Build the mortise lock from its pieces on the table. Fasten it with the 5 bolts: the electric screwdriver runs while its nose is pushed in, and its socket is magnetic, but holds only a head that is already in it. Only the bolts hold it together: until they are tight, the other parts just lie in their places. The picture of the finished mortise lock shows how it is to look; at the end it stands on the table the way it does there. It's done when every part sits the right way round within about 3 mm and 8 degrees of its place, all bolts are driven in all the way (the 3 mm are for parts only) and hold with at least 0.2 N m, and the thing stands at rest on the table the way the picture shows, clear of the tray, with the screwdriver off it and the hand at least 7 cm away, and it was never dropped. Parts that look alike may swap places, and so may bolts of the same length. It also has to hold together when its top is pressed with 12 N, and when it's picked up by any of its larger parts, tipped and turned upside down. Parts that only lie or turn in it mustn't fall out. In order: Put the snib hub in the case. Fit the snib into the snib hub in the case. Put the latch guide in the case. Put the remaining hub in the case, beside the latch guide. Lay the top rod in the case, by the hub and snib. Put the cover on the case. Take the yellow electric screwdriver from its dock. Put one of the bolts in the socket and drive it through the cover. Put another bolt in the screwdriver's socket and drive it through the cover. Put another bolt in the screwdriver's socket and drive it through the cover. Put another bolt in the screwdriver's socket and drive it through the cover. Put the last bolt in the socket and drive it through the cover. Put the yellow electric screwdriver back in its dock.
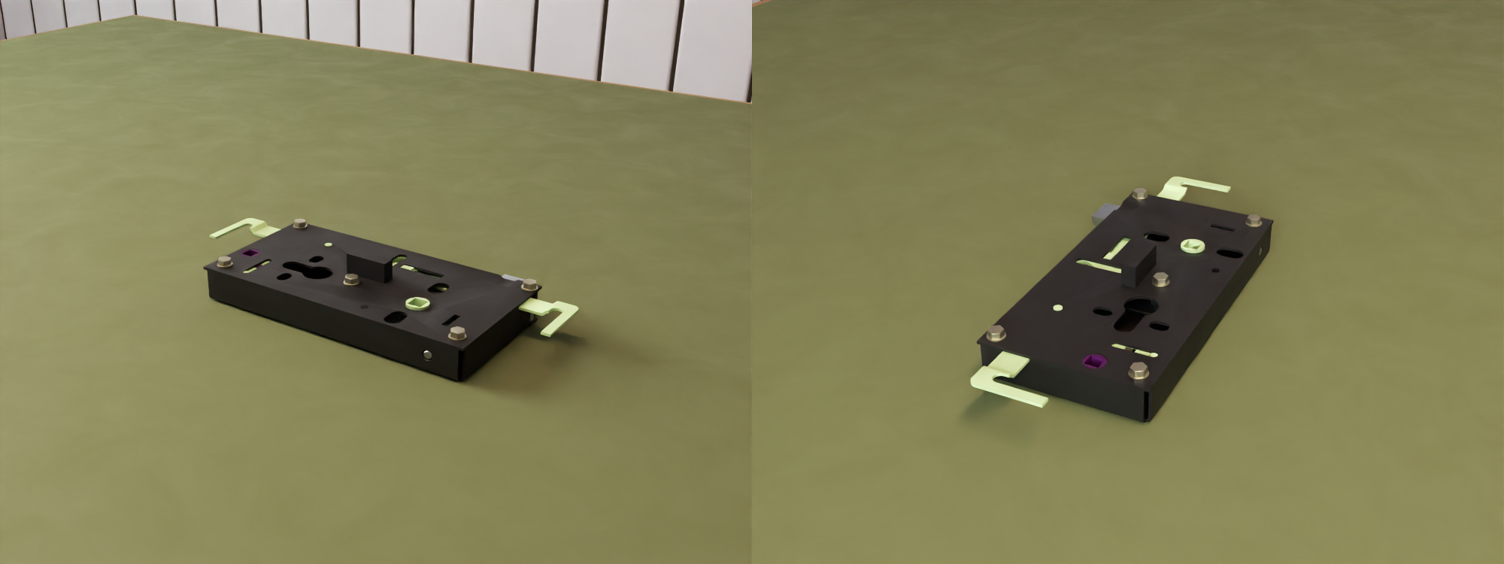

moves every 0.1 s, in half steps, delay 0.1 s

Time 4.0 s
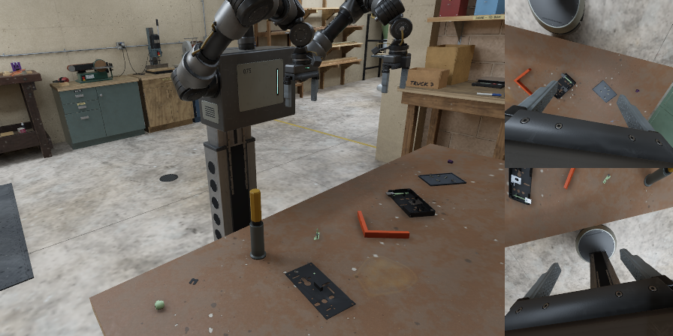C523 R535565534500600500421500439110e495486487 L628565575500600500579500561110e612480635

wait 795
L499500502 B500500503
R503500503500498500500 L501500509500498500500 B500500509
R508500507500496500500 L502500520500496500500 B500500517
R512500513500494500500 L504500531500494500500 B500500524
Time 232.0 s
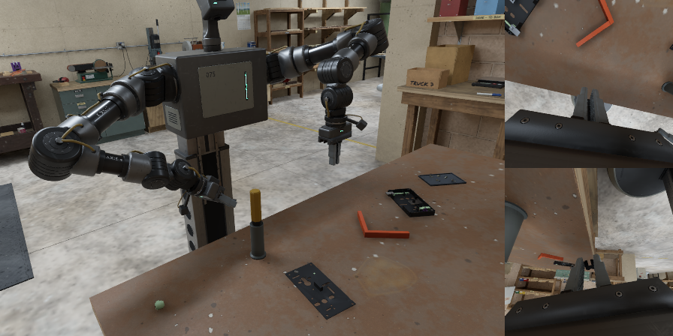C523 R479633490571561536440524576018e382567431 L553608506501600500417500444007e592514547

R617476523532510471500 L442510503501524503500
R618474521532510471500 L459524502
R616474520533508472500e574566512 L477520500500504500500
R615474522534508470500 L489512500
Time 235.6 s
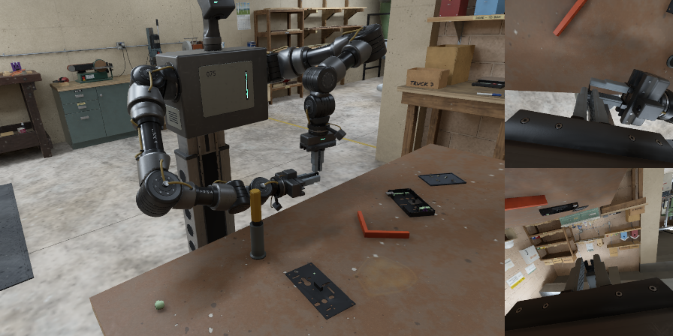C523 R545621507589501545455500589018e430601446 L544617506499600500411499455007e588521539

L500502500
hold
hold
hold
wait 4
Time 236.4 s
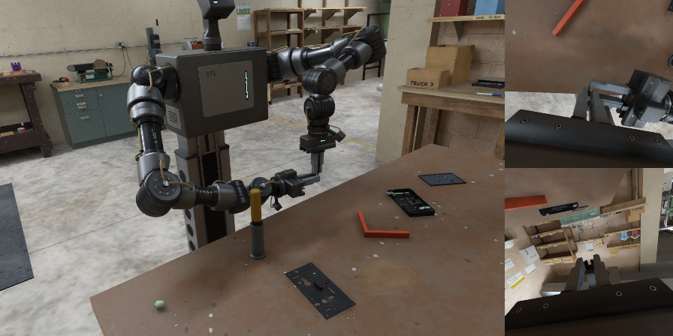C523 R545621507589501545455500589018e430601446 L544617506499600500411499455007e588521539

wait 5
L500500500498500499497
hold
L500500500500500500500
hold
hold
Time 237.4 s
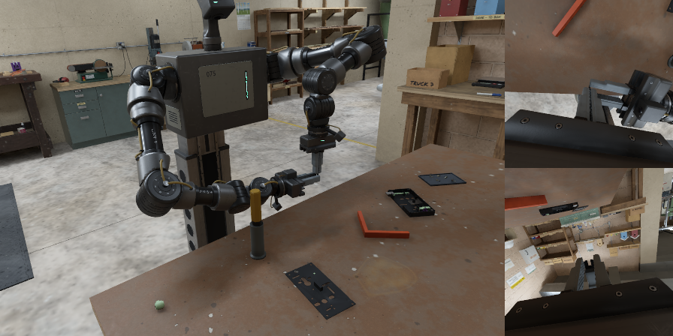C523 R545621507589501545455500589018e430601446 L544617506499600500411499455001e588521539

L500500500500500500497
hold
hold
L500500500500500500507
hold
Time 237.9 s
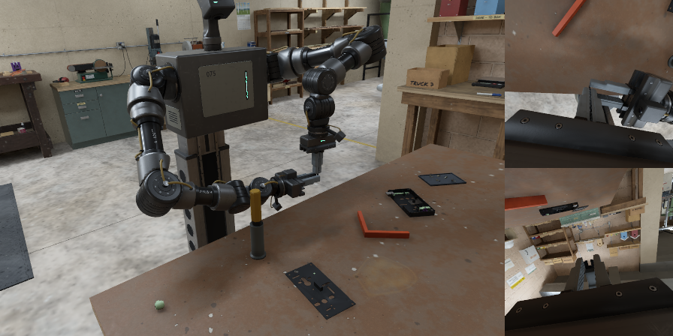C523 R545621507589501545455500589018e430601446 L544617506499600500411499455001e588521539

hold
hold
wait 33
R500500500500500500511
hold
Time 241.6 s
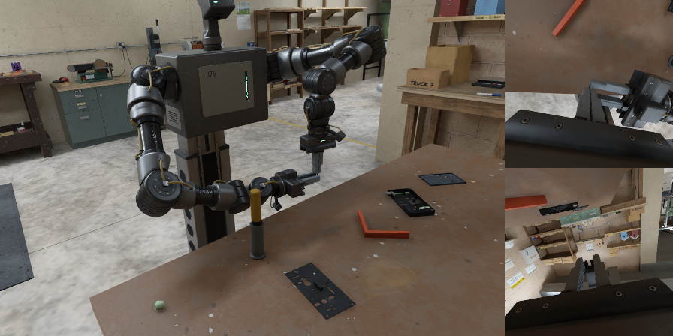C523 R545621506589501545455500589018e430601446 L544617506499600500411499455001e588521539

hold
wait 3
R498500499
R487500495
R471500487
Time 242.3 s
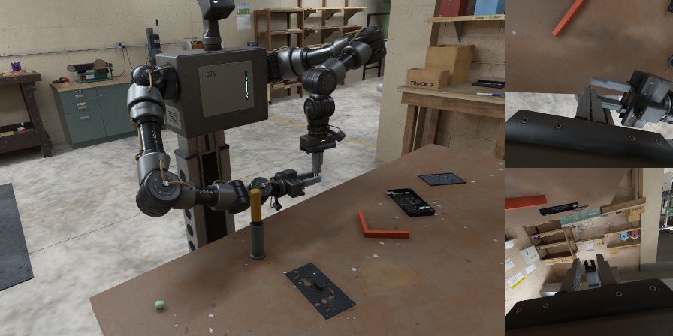C523 R544621506589501545455500589029e429601446 L544617506499600500411499455001e588521539

R453500477
R442500471
R449500476e454482479 L501500503
R467502486497500501513 L509502503
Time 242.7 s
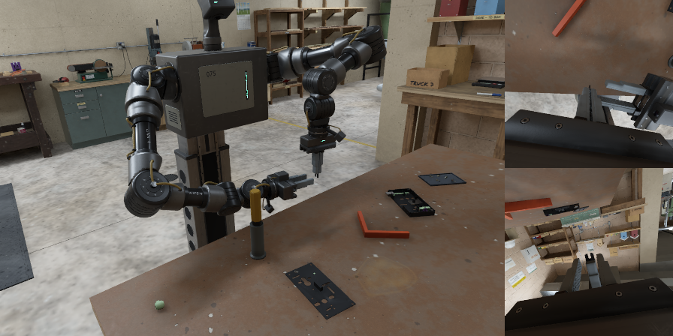C523 R535621502589501545455500589029e419598442 L544617506499600500411499455001e589521539

R466504488495500509500 L530508511500504500500
R445512482490500518500 L557514518499508502500e531506543
R418514473488498523500 L576518525499510502500
R401516469484498526500 L582518525500512500500
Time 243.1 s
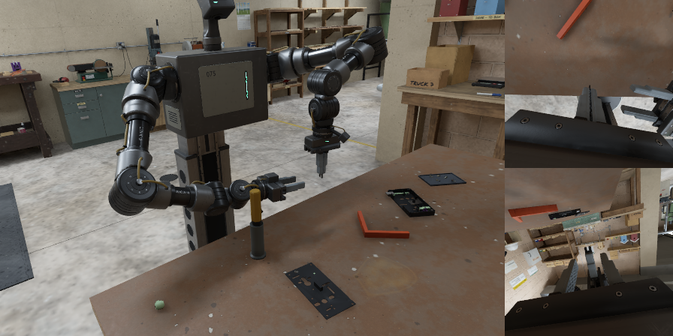C523 R528622499589508544455501590042e414594439 L550619508499600500410499457001e592522543

R393518466483498530500 L589520530500514500500
R391520466482500532500 L597522530498514499500
R392520464482500532500 L603526532498514499500
R391520466482498532500e420426486 L605526533500514500500e528514570
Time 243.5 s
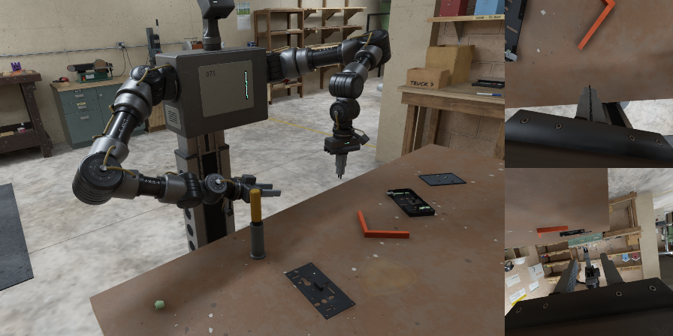C523 R504626491585533542455502589042e392578432 L571624514499600499406498467001e603526562

R390520463482498532500 L599524531500514500500
R391520459482498532500 L592522528498514499500
R399520449484498533500 L591522530498514499500
R411520434483498534500e451430502 L597522530498514499500
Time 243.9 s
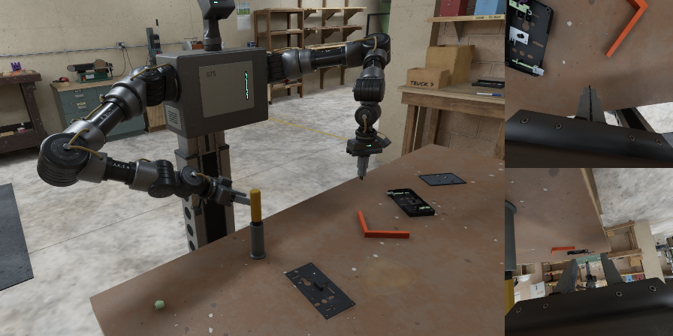C523 R482630483575555537454503589042e377564432 L590629521498600499403498476001e607529574

R425520418482498534500 L605526533500514500500e513528547
R437520403481498536500 L607528534501514498500
R444520401482498534500 L602528534501514498500
R449516403484498533500 L601528532498516499500
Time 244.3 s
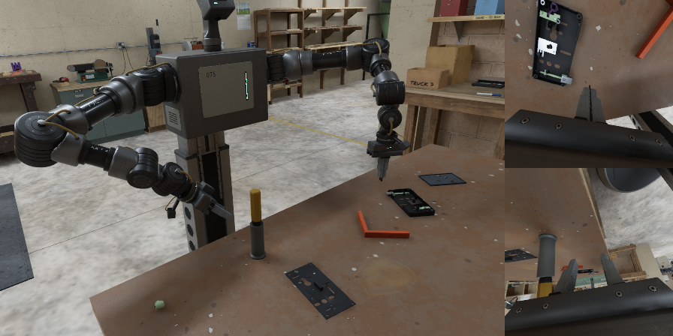C523 R467634467559575529452504588042e371553432 L611634528498600499401498486001e609534581

R449516405485498531500e509462493 L587532529498512499500e505532515
R445516398482498532500 L572536524498508499500
R443516393482498534500 L551538518501504498500
R441518390481498536500 L533534510
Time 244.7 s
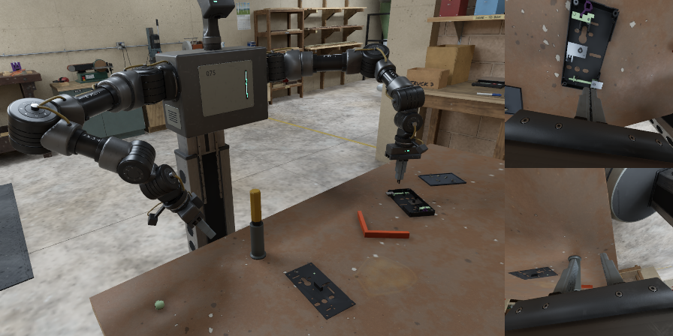C523 R456637447542588521450503587042e372546431 L628641533497600499400497493001e609540582

R440516387483498536500e538472484 L516524502
R438516387483498536500 L508514501
R441514390481498536500 L504506501
R442516394481498536500
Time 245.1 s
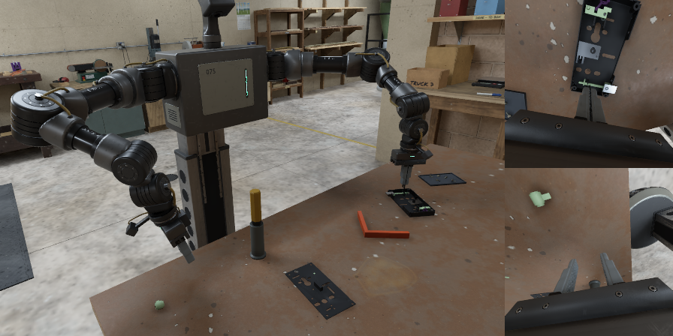C523 R446640428522597512449501586042e377542429 L631645534498600499400498494001e609542581

R449518405484498528500 L500500500
R455524423488500521500
R461532444493500514500
R468534463
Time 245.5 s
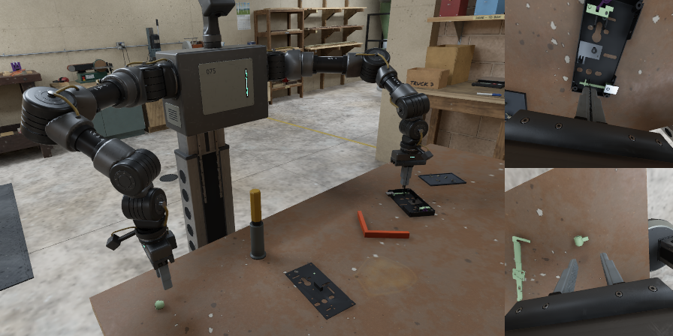C523 R435644409503600502448500585042e385542427 L632645534498600499400498494001e609542581

R480528478
R489518488
hold
hold
